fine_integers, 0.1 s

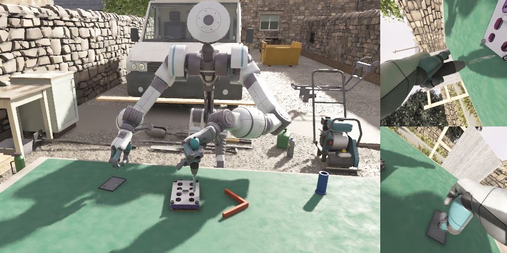R 804 -338 91, 20 -10 -97, 96 -17 22, 15, tips 24 33 133, 26 83 135, 9 54 93. L 1001 30 222, 90 17 -40, -20 98 -3, 0, tips 84 -119 98, 30 -39 90, 7 -40 73. Base. Camera 1922 126 689, -94 -12 -33, -13 99 0
80405,-33805,9132,22493,18762,1333,1531,2438,3307,13321,2554,8336,13501,871,5422,9274,100103,2960,22249,-2162,19706,1009,0,8422,-11850,9751,3037,-3880,8980,723,-4031,7292,0,0,0

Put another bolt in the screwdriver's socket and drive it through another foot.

80438,-34929,7391,24277,18130,695,1551,2359,3309,13329,2520,8323,13489,872,5423,9285,100559,3847,21244,-2284,19728,1069,0,8294,-11830,9779,3110,-3876,8250,720,-4518,7103,5,0,-2
